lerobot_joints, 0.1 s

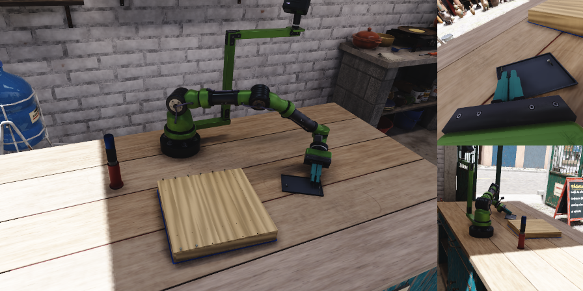R joints -53 74 24 55 -120 114 -86, 404 391 23, 70 -55 -45, -62 -79 0, 6. Camera 1088 -319 751, -76 35 -55, 39 92 5
{"j1.pos": -53.2, "j2.pos": 74.3, "j3.pos": 23.7, "j4.pos": 54.6, "j5.pos": -119.9, "j6.pos": 113.7, "j7.pos": -86.4, "grip.pos": 6}

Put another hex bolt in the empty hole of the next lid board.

{"j1.pos": -49.2, "j2.pos": 70.2, "j3.pos": 27.4, "j4.pos": 60.6, "j5.pos": -121.2, "j6.pos": 115.1, "j7.pos": -84.0, "grip.pos": 0}
